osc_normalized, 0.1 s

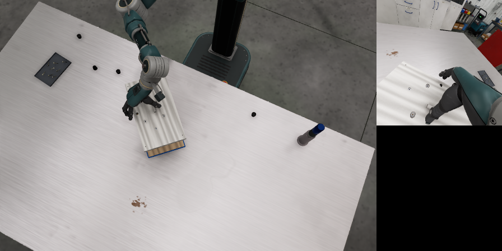R 699 -55 180, 8 24 -97, 70 -70 -11, 96, tips 15 -12 123, 23 106 124, 6 107 125, -10 41 65, -22 39 59. Base. Camera 1006 275 1310, -28 -13 -95, -44 90 1

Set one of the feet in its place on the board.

[0.002, 0.001, 0.055, 0.000, 0.000, 0.000, -1.00, 0.000, 0.000, 0.000, 0.000, 0.000, 0.000, 0.000, 0.000, 0.000, 0.000, 0.000, 0.000, 0.000, 0.000, 0.000, 0.000, 0.000, 0.000]
